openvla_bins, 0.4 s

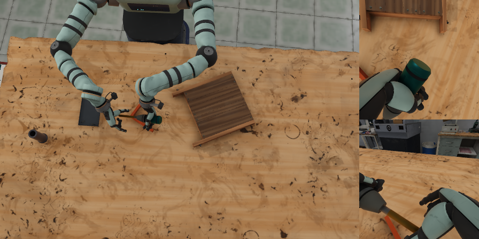R -236 6 1388, 65 8 75, -12 99 0, 52, tips 13 -5 104, 13 84 105, 5 36 62. L -140 39 1348, -29 95 14, -28 5 -96, 0, tips 13 -45 98, 19 -39 102, 4 -30 97. Base. Camera 1466, 1 -25 -97

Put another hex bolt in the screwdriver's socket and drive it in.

100 122 107 128 128 128 165 128 128 128 128 128 128 128 128 128 128 128 128 128 128 128 0 128 128 128 128 128 128 128 128 128 128 128 128
